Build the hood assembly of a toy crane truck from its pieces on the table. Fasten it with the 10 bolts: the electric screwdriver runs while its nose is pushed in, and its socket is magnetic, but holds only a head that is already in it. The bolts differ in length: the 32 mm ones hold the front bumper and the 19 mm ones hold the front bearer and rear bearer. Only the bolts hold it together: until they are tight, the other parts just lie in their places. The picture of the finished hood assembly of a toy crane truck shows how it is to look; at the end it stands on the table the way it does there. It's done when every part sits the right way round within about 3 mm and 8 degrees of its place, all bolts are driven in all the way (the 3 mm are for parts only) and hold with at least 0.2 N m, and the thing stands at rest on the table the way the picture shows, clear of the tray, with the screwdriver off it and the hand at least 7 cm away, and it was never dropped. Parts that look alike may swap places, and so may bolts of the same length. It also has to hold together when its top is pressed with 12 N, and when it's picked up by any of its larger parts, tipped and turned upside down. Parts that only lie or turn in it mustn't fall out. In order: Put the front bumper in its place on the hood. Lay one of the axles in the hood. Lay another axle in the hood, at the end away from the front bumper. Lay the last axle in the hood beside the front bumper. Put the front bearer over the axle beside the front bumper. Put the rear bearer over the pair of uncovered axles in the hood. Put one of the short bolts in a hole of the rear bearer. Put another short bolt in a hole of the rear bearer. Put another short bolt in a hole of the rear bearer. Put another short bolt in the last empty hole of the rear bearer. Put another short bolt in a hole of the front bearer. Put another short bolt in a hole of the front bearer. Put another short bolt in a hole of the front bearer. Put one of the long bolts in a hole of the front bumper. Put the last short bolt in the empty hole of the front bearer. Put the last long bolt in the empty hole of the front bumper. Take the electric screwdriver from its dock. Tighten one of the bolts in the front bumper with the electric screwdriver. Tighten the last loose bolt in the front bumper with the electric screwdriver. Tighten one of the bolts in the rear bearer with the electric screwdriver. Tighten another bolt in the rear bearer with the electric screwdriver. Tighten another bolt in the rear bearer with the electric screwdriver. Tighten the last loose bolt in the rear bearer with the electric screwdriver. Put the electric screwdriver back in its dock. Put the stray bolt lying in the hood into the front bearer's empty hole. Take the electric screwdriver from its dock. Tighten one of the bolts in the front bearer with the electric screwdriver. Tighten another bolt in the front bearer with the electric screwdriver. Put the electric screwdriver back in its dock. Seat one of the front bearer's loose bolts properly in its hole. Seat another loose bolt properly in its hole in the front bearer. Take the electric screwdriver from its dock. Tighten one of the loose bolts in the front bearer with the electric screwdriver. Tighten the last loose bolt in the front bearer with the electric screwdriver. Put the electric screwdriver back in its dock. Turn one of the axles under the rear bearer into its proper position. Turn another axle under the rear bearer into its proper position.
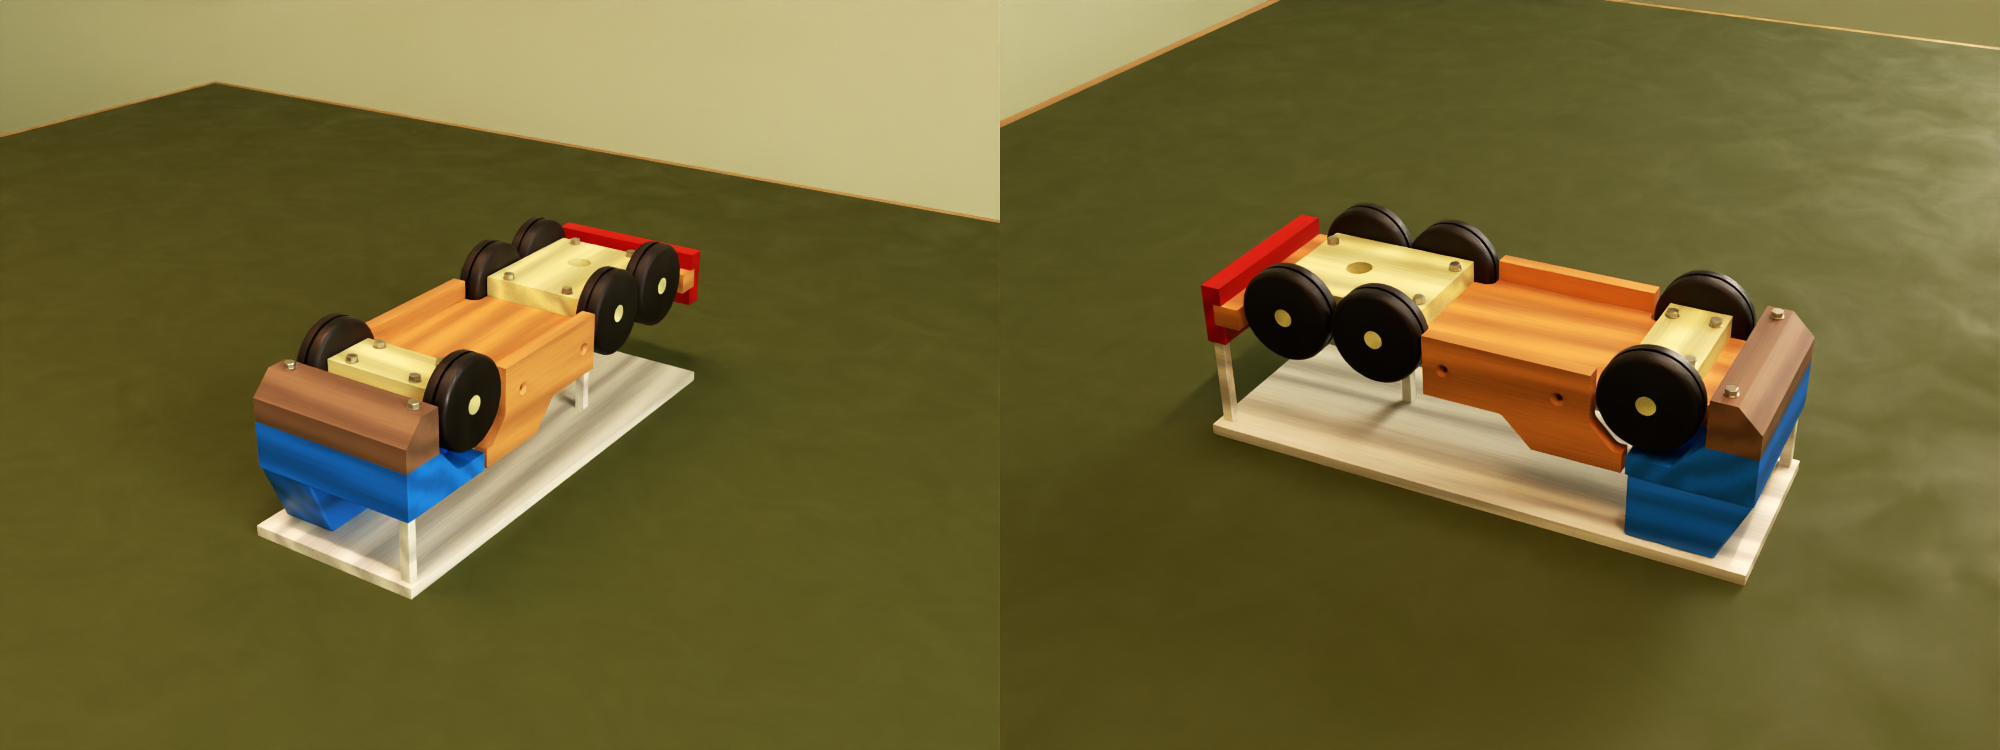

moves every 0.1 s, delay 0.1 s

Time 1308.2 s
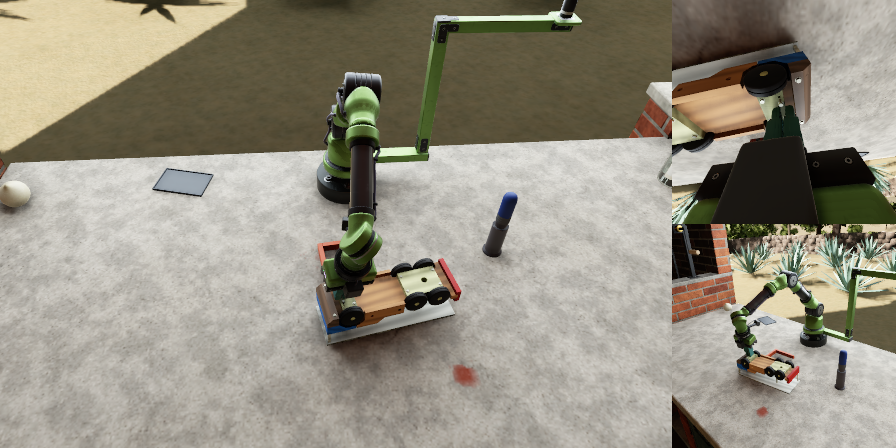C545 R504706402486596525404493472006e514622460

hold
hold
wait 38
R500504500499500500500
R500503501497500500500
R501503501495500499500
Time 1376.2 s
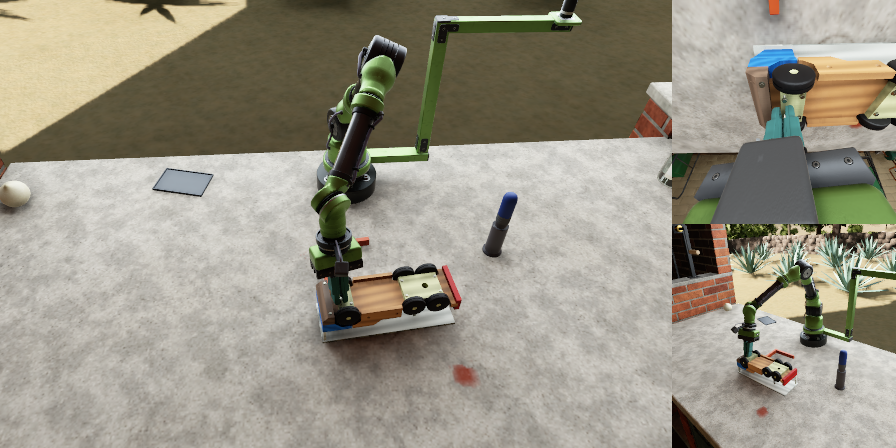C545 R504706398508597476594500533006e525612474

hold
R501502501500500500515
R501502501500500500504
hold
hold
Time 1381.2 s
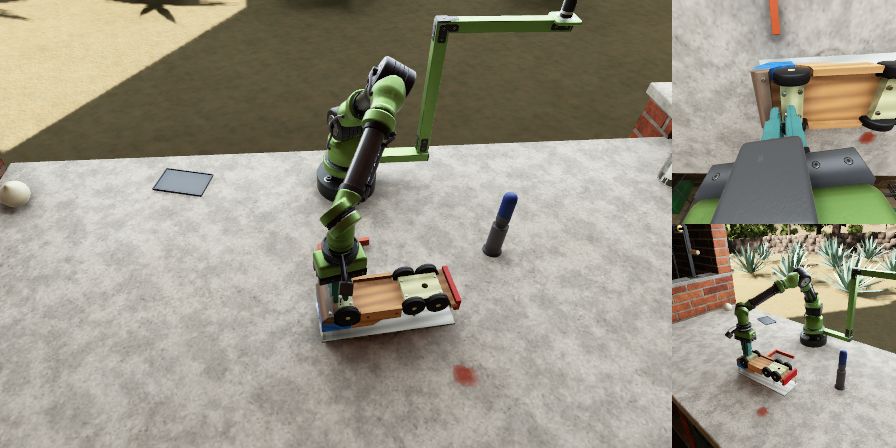C545 R504704398500600500596500529010e529619467

hold
hold
hold
hold
hold
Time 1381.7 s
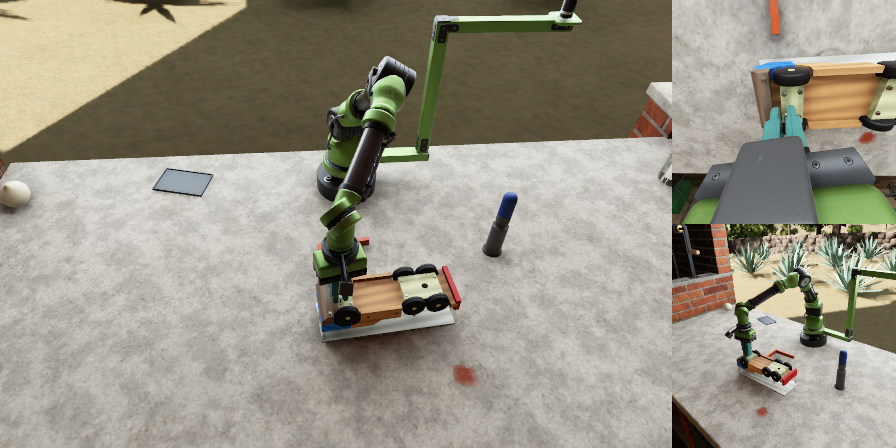C545 R504704398500600500596500529010e529619467

hold
hold
hold
hold
hold
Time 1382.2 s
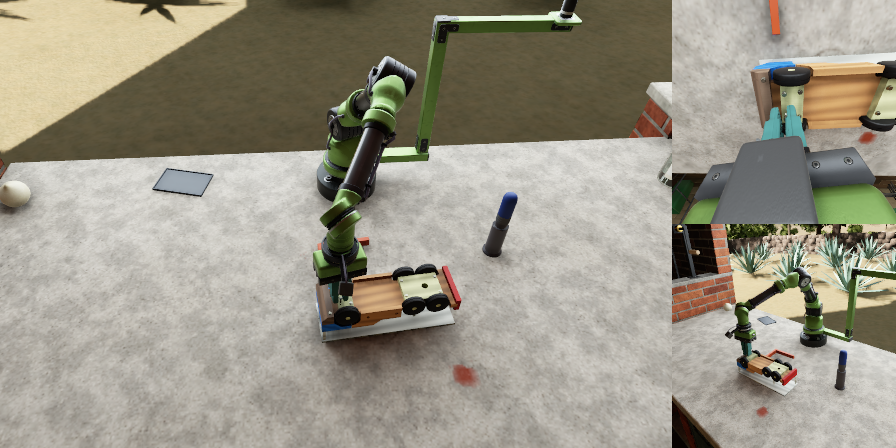C545 R504704398500600500596500529010e529619467

R501501500
R501502501
hold
R500501501
R500502501
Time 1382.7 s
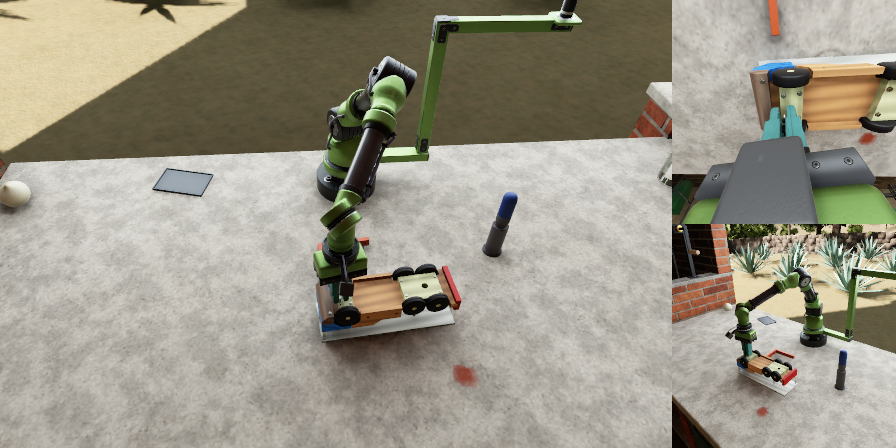C545 R504705398500600500596500529010e530619467

hold
hold
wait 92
R500501499
R500502499
R500502499
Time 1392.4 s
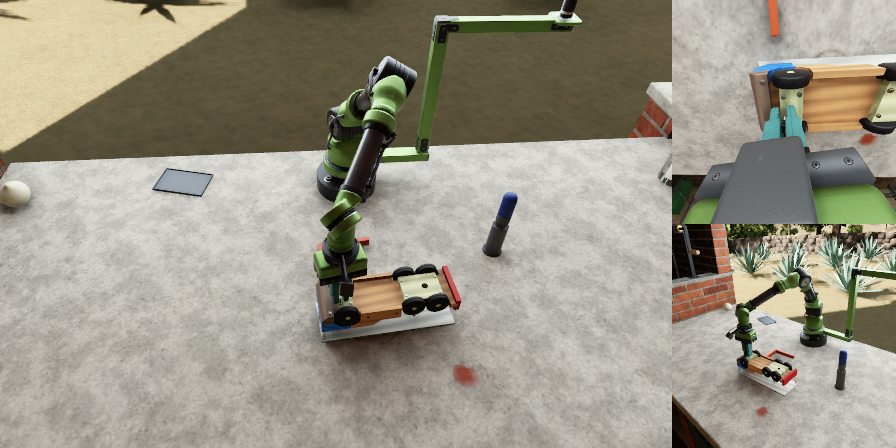C545 R504706399500600500596500529010e530620467

R499502500
R499502499
hold
R500501500
hold
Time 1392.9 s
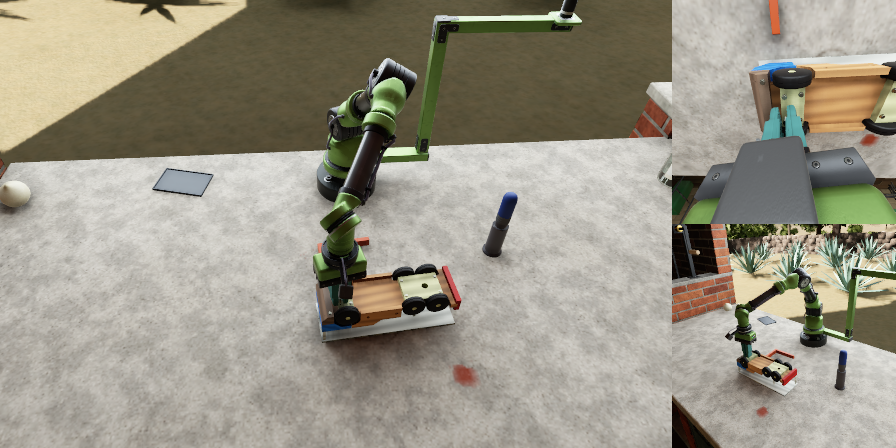C545 R504707398500600500596500530010e530620466

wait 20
R500500500500500500490
hold
hold
hold
hold
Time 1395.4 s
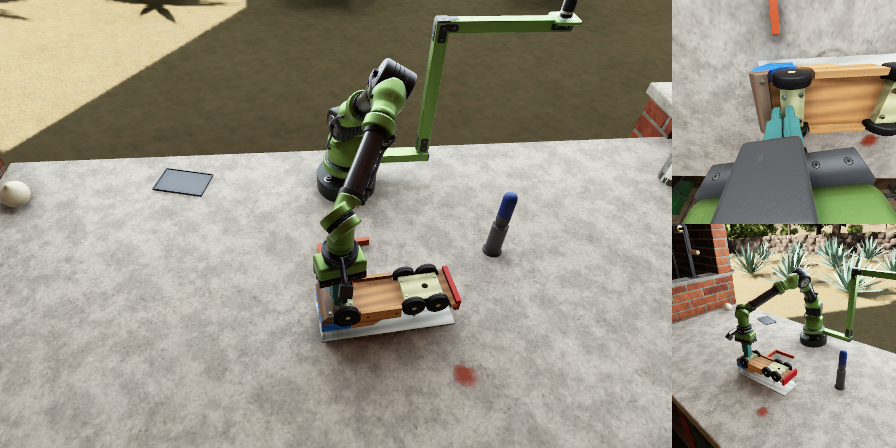C545 R504707398500600500596500530006e530620466

hold
hold
hold
hold
hold
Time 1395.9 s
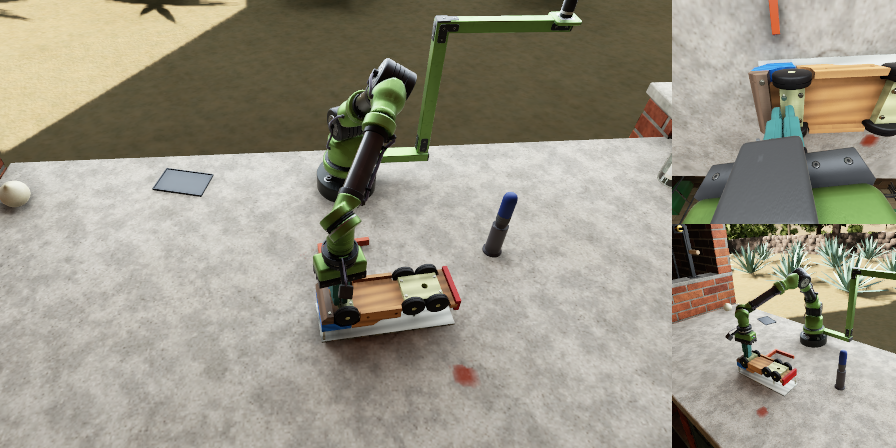C545 R504707398500600500596500529006e530620466

hold
hold
hold
R501500500497500499500
R501500500492500497500
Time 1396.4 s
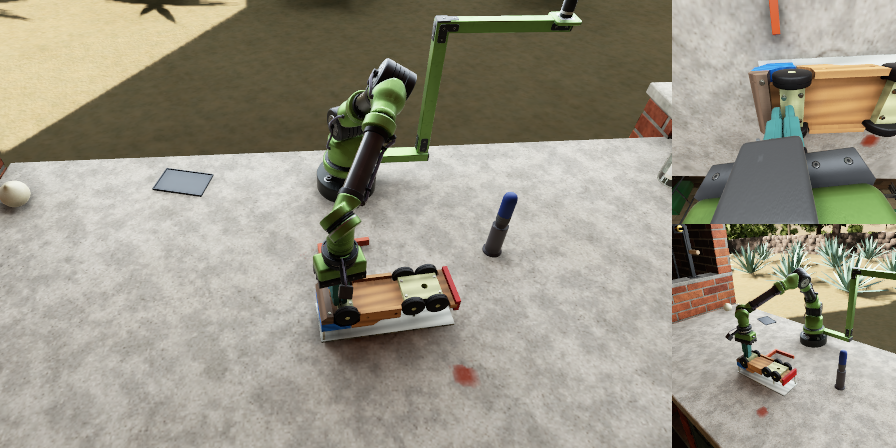C545 R504707398500600498596500530006e530620466

R501500500489500496500
R501501500489500496500
R500501501489500496500
R499501501489500497500
R500501501492500498500
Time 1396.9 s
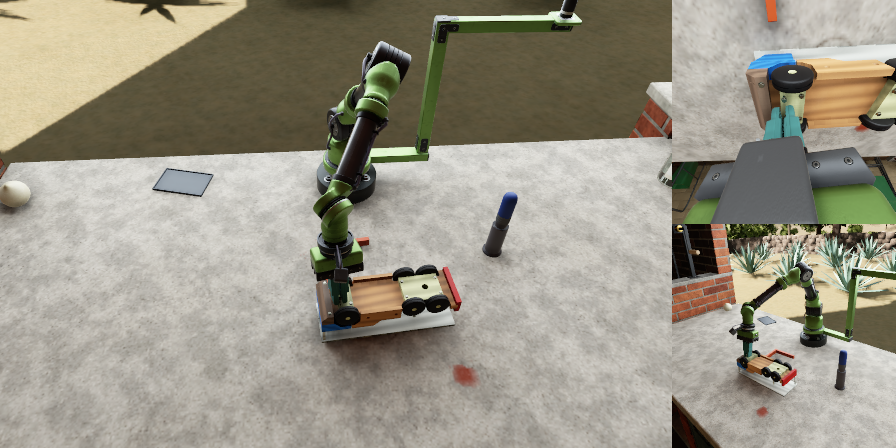C545 R504706398507597478596500529007e526613474

hold
hold
hold
R500502501
hold
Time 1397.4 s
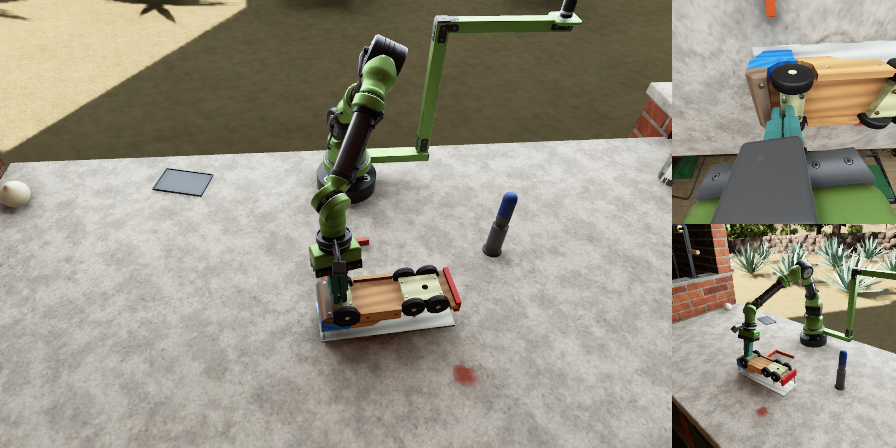C545 R504706398507597475596500529007e526612475

hold
hold
hold
hold
hold
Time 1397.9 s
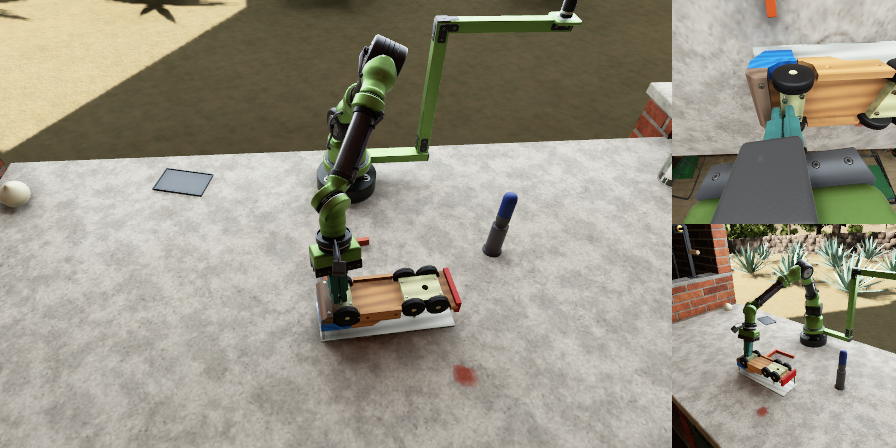C545 R504706398508597476596500529007e526612475

hold
hold
hold
hold
hold
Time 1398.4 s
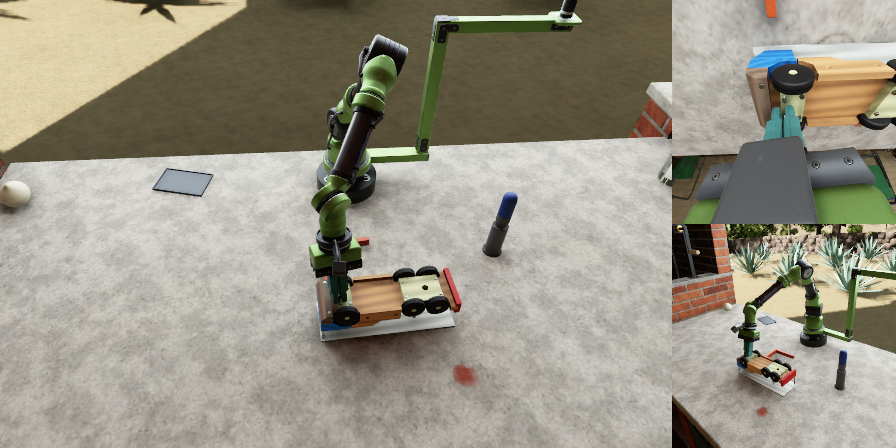C545 R504706398508597476596500529007e526612475

hold
hold
hold
hold
hold
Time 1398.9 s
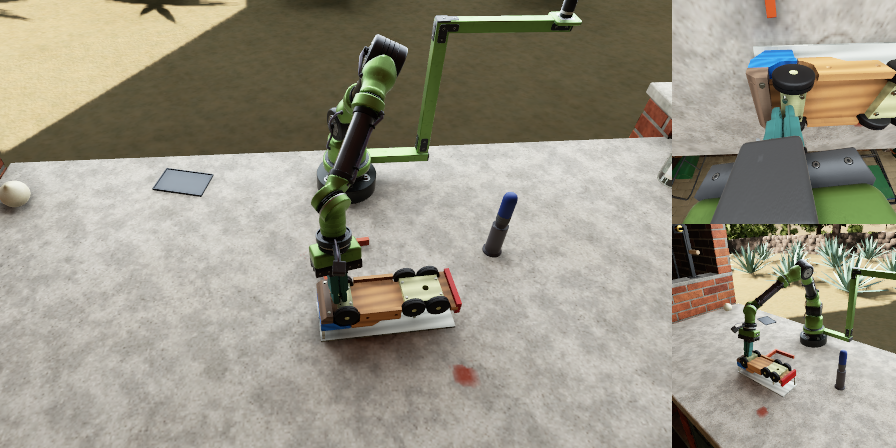C545 R504706398508597476596500529007e526612475

hold
hold
hold
hold
hold
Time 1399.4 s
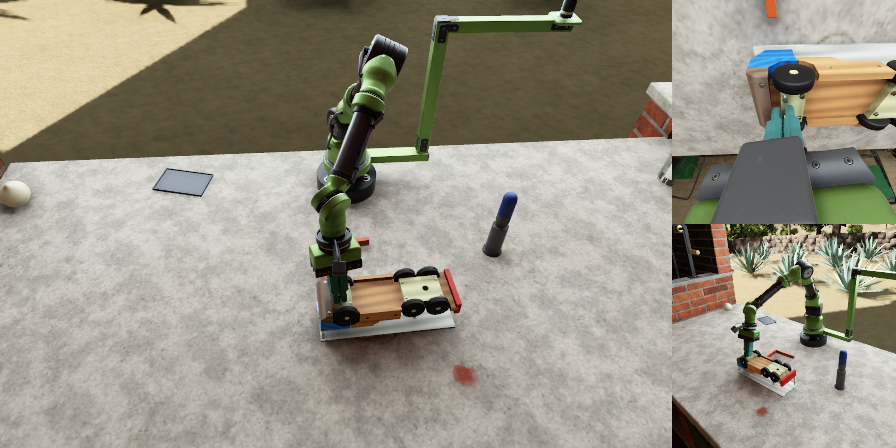C545 R504706398507597476596500529006e526612475

hold
hold
hold
hold
hold
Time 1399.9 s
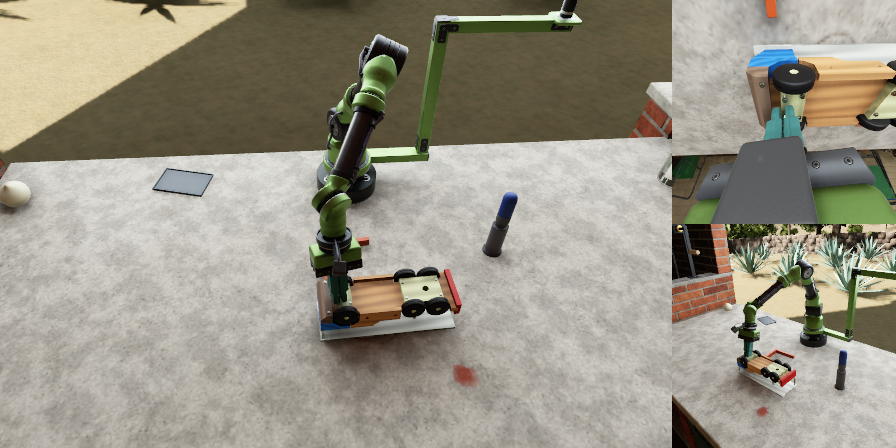C545 R504706398507597475596501529006e526612475

hold
hold
hold
hold
hold
